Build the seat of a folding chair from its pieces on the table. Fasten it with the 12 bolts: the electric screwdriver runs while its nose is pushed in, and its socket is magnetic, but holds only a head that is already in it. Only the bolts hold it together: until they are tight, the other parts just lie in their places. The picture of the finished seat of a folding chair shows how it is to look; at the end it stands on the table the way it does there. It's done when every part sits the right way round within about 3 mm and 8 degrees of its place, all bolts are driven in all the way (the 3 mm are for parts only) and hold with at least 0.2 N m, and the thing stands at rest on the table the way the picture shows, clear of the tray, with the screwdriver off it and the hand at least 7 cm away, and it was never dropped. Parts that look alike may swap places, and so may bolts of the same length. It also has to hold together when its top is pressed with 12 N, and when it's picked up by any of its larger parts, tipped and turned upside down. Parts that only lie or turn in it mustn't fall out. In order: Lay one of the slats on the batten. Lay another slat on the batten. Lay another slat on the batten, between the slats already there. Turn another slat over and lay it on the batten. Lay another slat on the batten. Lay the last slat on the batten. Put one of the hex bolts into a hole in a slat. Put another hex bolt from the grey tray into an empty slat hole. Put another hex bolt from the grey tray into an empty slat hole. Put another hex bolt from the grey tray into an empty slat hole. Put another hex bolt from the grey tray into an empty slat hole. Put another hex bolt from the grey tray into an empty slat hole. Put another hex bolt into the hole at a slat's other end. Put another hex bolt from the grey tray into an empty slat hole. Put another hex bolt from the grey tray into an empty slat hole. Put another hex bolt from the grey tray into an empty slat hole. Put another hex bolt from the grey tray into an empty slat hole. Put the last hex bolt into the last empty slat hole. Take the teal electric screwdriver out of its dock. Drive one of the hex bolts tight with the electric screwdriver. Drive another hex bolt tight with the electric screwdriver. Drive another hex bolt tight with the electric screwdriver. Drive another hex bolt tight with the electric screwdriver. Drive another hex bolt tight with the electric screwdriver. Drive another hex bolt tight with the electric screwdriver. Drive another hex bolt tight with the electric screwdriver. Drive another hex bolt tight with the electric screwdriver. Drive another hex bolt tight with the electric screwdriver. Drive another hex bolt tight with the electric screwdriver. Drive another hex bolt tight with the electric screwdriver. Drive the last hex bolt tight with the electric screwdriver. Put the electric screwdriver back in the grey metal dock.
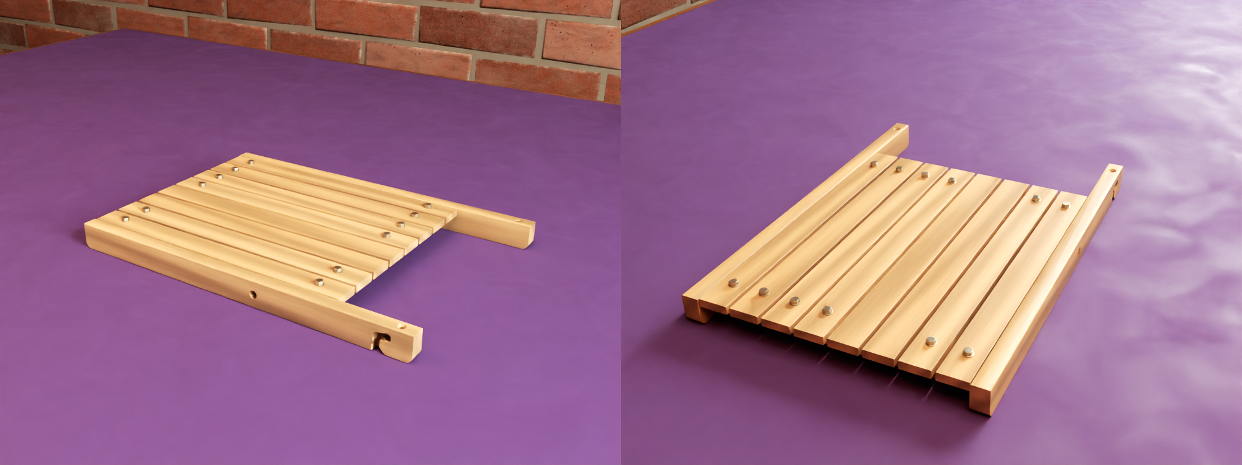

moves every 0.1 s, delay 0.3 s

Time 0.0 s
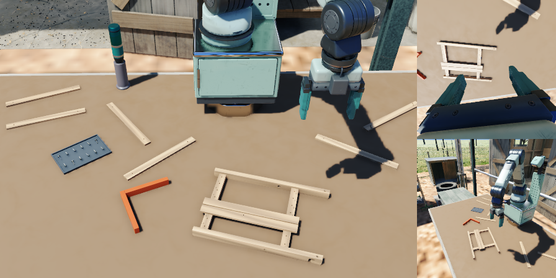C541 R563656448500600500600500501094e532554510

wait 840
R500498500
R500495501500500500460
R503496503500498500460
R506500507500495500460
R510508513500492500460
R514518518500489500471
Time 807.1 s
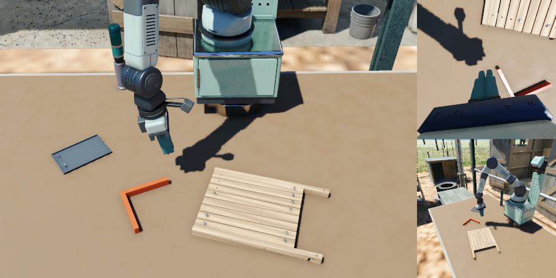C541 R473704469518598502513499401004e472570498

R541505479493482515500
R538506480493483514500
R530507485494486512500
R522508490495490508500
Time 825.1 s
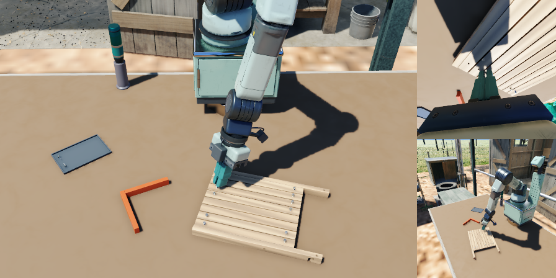C541 R504717453477595481561499420004e536584481

hold
R499504500
hold
hold
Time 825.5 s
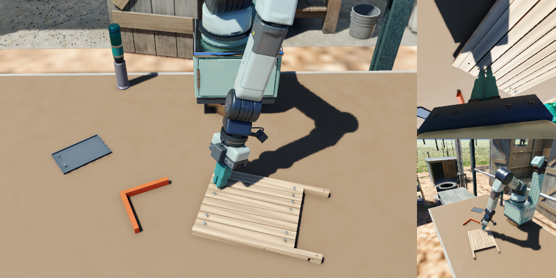C541 R504717453477595481560499420004e536584481

hold
hold
hold
hold
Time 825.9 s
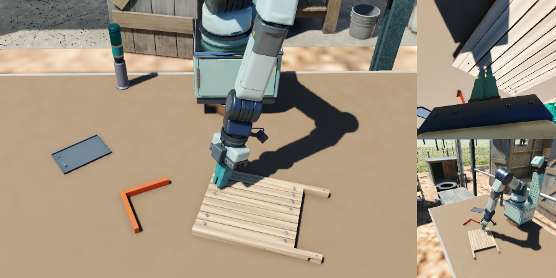C541 R504717453477595482560499420004e536584481

hold
hold
R499503500
R498502500
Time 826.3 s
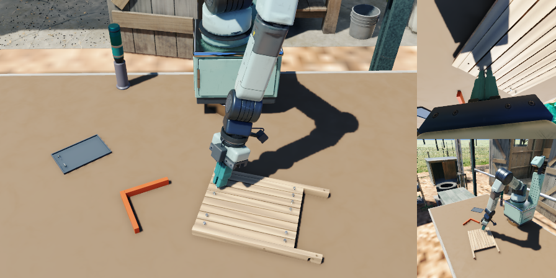C541 R504717453477595482560499420004e536584481

R499502499
R500502499
R501502499
R501502500
R502502500
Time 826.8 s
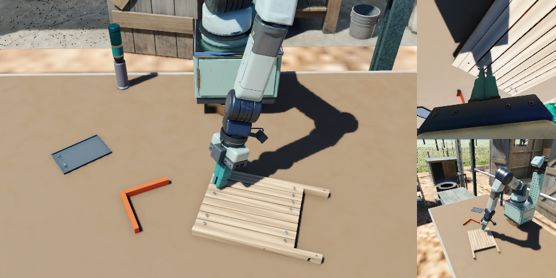C541 R504717453477596482560499420004e536584481

R502502501
hold
R501502502
hold
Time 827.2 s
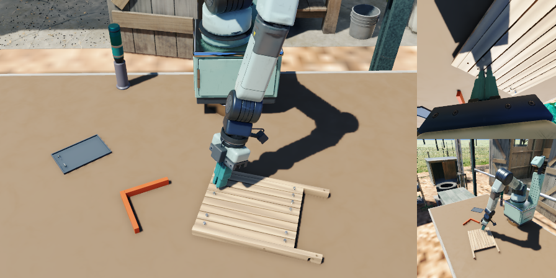C541 R504717453476595482560500420004e537584481

R501502503
R500502503
R499502502
hold
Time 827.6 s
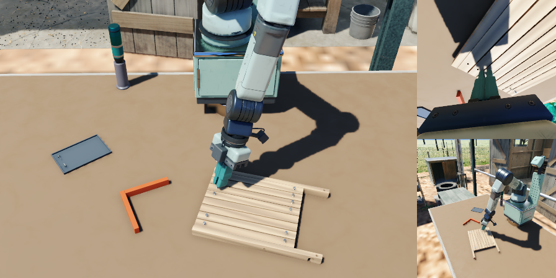C541 R505717453476595481560499420004e537584481

R498501500
R498500499
hold
R499500499
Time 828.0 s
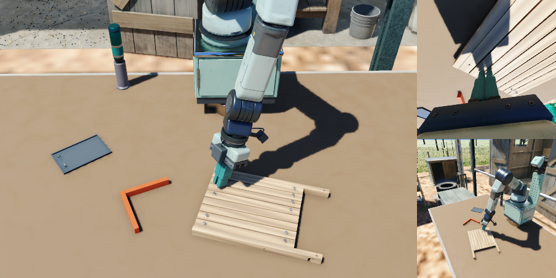C541 R504718453477596482560499420004e536584480

R500501498
hold
hold
hold
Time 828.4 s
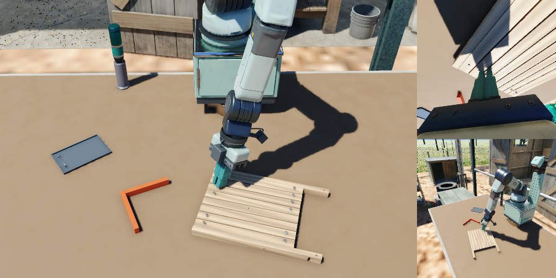C541 R504718453477596482560499420004e536584480

hold
hold
hold
hold
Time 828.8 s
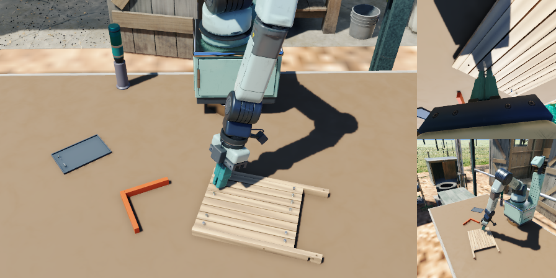C541 R504718453477596482560500420004e536584480

hold
hold
hold
hold
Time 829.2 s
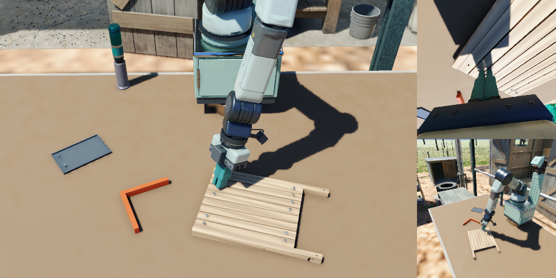C541 R504718453477596482560500420004e536584480

hold
R500500500
hold
hold
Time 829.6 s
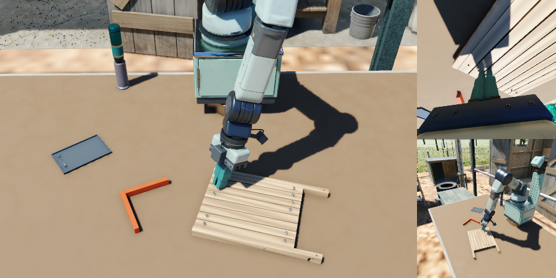C541 R504718453477596482560500420004e536584480

hold
hold
hold
hold
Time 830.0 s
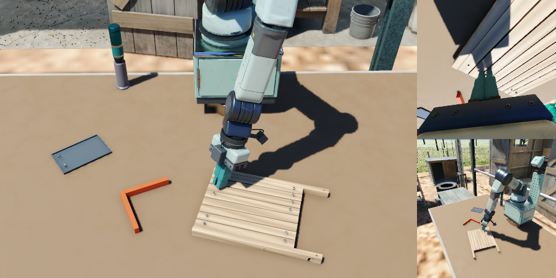C541 R504718453477596482560500420004e536584480

hold
hold
hold
hold
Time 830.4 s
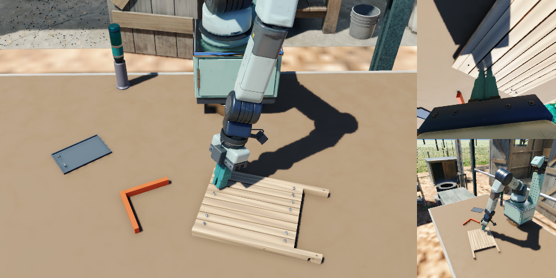C541 R504718453477596482560500420004e536584480

hold
hold
hold
hold
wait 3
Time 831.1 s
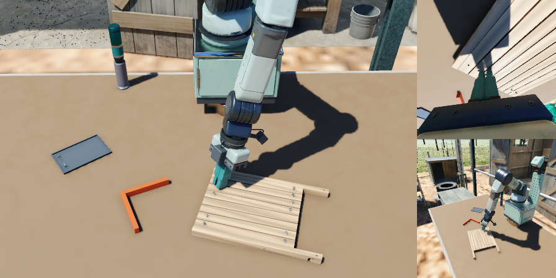C541 R504718453477596482560500420004e536584480

hold
hold
hold
hold
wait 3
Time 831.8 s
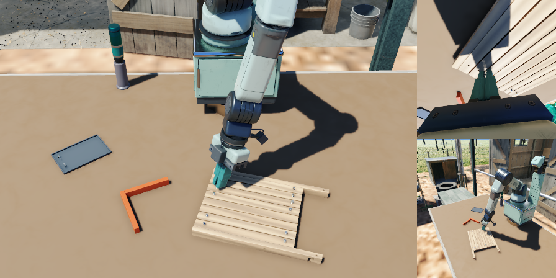C541 R504718453477596482560500420004e536584480

hold
hold
hold
hold
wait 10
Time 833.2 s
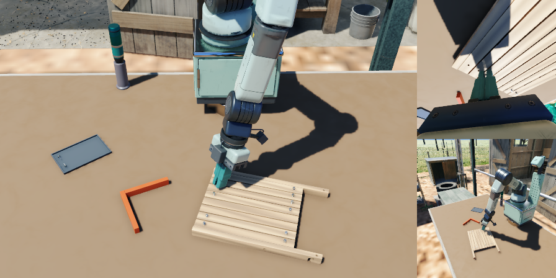C541 R504718453477596482560500420004e536584480

hold
hold
hold
hold
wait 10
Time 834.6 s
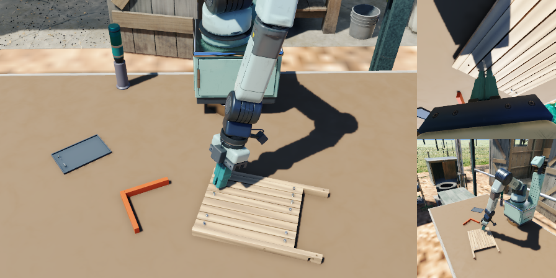C541 R504718453477596482560500420004e536584480

hold
hold
hold
hold
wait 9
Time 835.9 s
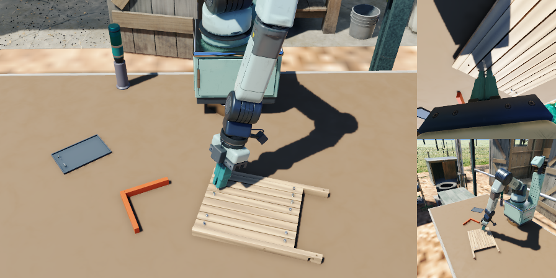C541 R504718453477596482560500420004e536584480

hold
hold
hold
hold
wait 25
